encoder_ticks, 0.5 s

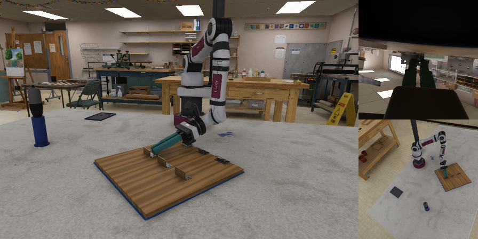R joints -26 63 120 -130 84 -21, 412 -47 33, 61 -72 -35, 76 65 0, 5. Camera 1015 151 295, -95 -20 -26, -21 98 2
1755,2767,3419,569,3000,1813,5

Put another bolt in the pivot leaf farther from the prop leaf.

1755,2778,3412,567,3002,1817,7
